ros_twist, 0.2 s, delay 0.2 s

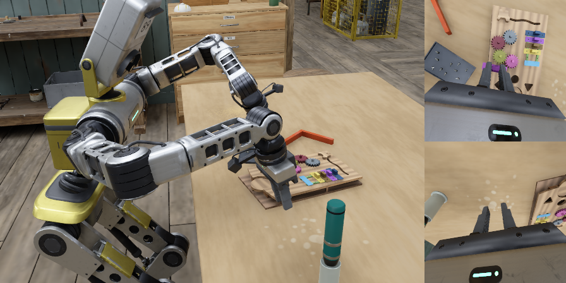R 517 -273 122, 23 10 -97, -42 91 0, 26. L 519 69 111, 46 15 -87, 32 -95 0, 17. Base. Camera 447 -1137 691, -9 90 -43, 100 8 -4

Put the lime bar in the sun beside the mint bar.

right_twist: {linear: {x: 0.000, y: 0.000, z: 0.000}, angular: {x: 0.00, y: 0.00, z: 0.00}}
right_gripper: {position: 0.026}
left_twist: {linear: {x: 0.127, y: -0.163, z: -0.035}, angular: {x: 0.03, y: 0.01, z: 0.13}}
left_gripper: {position: 0.012}
cmd_vel: {linear: {x: 0.000, y: 0.000}, angular: {z: 0.00}}
